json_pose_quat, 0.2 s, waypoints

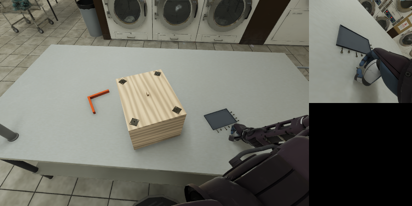R 244 -531 6, 0 0 -100, 78 -62 0, 3, tips 14 28 91, 15 51 92, 5 36 62, -8 34 55, -18 33 50. Base. Head -26 51. Camera 118 -37 687, 56 -27 -78, -44 -90 0
{"arm": {"position": [0.244, -0.531, 0.006], "rotation": [0.001, -0.900, -0.435, -0.001], "gripper": 0.003, "thumb": [0.014, 0.028, 0.091], "index": [0.015, 0.051, 0.092], "middle": [0.005, 0.036, 0.062], "ring": [-0.008, 0.034, 0.055], "little": [-0.018, 0.033, 0.050]}, "base": [0.000, 0.000, 0.000], "head": [-0.450, 0.897]}

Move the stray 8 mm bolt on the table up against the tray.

{"arm": {"position": [0.244, -0.531, 0.003], "thumb": [0.014, 0.028, 0.090]}, "head": [-0.448, 0.897]}
